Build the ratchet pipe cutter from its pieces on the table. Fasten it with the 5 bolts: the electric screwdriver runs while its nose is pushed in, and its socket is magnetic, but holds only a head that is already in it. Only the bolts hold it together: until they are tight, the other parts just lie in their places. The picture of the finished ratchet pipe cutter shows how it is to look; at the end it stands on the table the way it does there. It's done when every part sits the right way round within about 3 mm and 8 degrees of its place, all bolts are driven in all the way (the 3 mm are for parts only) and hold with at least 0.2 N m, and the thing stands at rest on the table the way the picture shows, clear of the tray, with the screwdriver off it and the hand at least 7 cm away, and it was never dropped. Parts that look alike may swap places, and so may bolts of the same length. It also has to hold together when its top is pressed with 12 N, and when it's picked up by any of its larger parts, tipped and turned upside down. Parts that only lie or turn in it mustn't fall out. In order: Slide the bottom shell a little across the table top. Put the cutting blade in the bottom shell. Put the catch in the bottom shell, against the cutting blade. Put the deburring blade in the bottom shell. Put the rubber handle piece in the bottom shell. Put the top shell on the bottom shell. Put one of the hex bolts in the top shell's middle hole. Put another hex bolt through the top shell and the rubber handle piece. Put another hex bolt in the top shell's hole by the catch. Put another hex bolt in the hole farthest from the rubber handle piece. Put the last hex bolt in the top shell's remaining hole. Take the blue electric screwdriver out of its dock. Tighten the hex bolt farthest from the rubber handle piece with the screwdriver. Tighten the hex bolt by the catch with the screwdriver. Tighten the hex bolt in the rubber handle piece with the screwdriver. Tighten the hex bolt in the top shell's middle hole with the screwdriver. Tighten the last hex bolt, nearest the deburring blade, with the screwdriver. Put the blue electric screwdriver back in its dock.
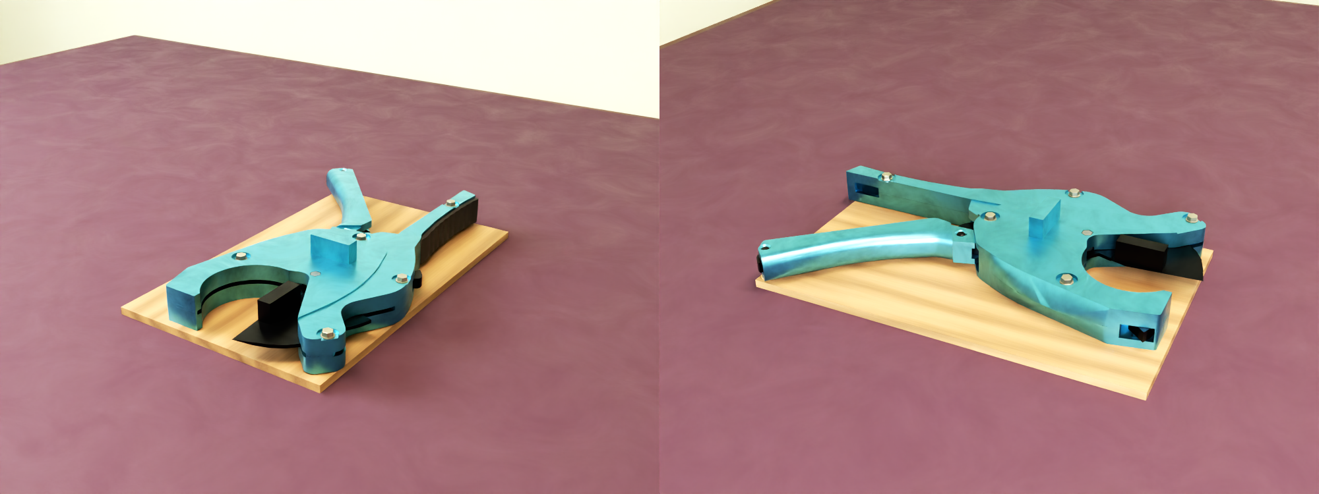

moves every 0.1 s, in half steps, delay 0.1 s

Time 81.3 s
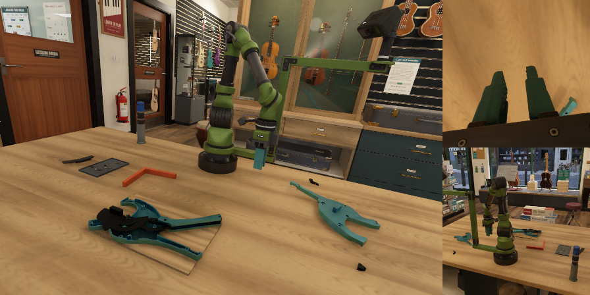C518 R542572429500600499538501593026e511464479

R576504541502432500500
R576506541502434498500
R576506541500434498500
R576506541500432500500e508510428
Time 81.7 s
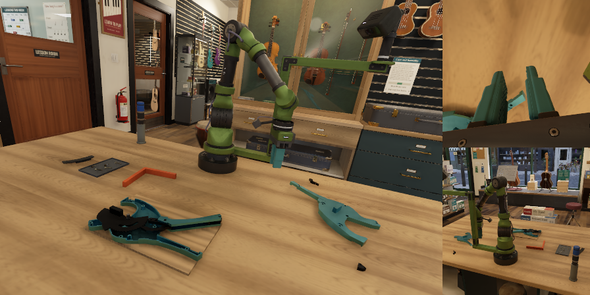C518 R560573439500600499482501598026e512465469

R576506541500432500500
R577508539500434500500
R574510541500432500500
R574512541500432500500
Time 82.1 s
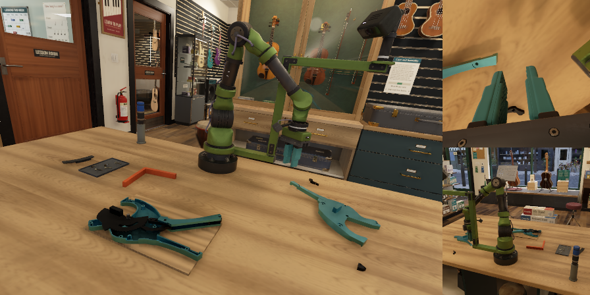C518 R574574446500600499442501581026e516467457

R577512539500432498500
R577514539500434498500
R559512532500446500500
R532508517500472500500
